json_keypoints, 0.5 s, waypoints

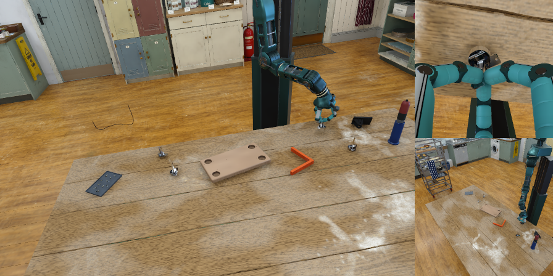R 205 338 75, 0 0 -100, 19 -98 0, 1, tips 0 -9 137, 8 4 136, -8 4 137. Base. Camera 1515 417 870, -72 -41 -56, -43 90 -11
{"arm": {"points": [205.8, 338.5, 194.5, 203.4, 348.8, 74.5, 207.4, 327.8, 74.5], "thumb": [0.0, -9.5, 137.0], "index": [7.6, 4.4, 135.9], "middle": [-7.6, 4.4, 137.3]}, "base": [0.0, 0.0, 0.000]}

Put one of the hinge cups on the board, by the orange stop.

{"arm": {"points": [359.4, 224.2, 216.8, 359.8, 234.6, 96.8, 359.5, 214.6, 96.7], "thumb": [0.0, -4.4, 133.8], "index": [4.6, 2.4, 133.9], "middle": [-1.6, -0.6, 132.3]}}
